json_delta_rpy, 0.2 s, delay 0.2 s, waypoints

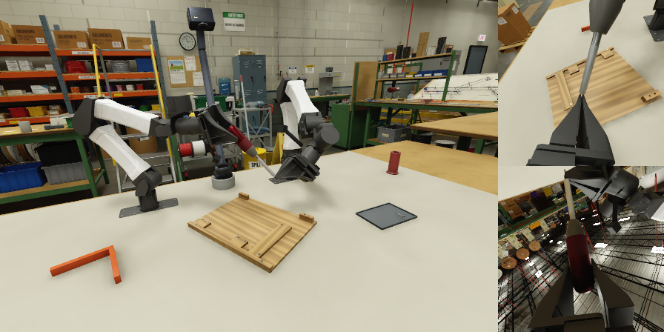R 268 -13 1025, 74 67 9, -67 70 24, 35. L 322 91 901, 24 -79 -56, -92 0 -39, 1. Camera 891 -222 1161, -88 34 -33, 38 93 -5

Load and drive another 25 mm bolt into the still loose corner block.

{"right": {"position": {"x": -0.8, "y": -0.3, "z": -0.9}, "rotation": {"roll": -0.1, "pitch": -0.1, "yaw": 0.3}, "grip": 0.33}, "left": {"position": {"x": 0.5, "y": -0.8, "z": -0.5}, "rotation": {"roll": -0.3, "pitch": -0.3, "yaw": -0.2}, "grip": 0.05}}
